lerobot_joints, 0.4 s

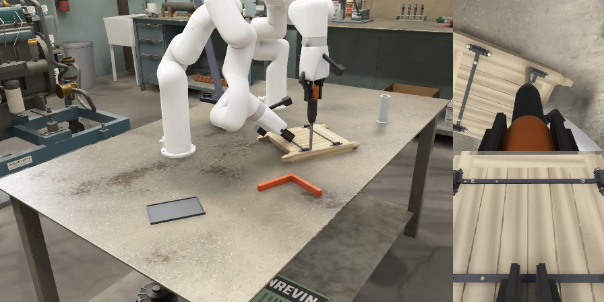R joints 51 32 -39 162 -48 -69 9, 374 -96 58, 39 65 -66, 86 -51 0, 14. L joints 59 26 -15 84 7 69 -146, 478 -111 229, 4 -2 -100, -16 -99 2, 37. Camera 1088 -1303 596, -58 71 -39, 78 62 -3
{"right_j1.pos": 51.4, "right_j2.pos": 32.5, "right_j3.pos": -38.8, "right_j4.pos": 162.2, "right_j5.pos": -48.0, "right_j6.pos": -68.8, "right_j7.pos": 9.3, "right_grip.pos": 16, "left_j1.pos": 58.7, "left_j2.pos": 25.9, "left_j3.pos": -15.4, "left_j4.pos": 83.8, "left_j5.pos": 6.5, "left_j6.pos": 68.8, "left_j7.pos": -146.5, "left_grip.pos": 42}

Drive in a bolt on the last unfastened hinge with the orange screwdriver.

{"right_j1.pos": 51.4, "right_j2.pos": 33.2, "right_j3.pos": -38.5, "right_j4.pos": 162.0, "right_j5.pos": -47.7, "right_j6.pos": -68.6, "right_j7.pos": 9.3, "right_grip.pos": 16, "left_j1.pos": 58.7, "left_j2.pos": 26.1, "left_j3.pos": -15.2, "left_j4.pos": 84.8, "left_j5.pos": 6.7, "left_j6.pos": 67.9, "left_j7.pos": -146.5, "left_grip.pos": 0}
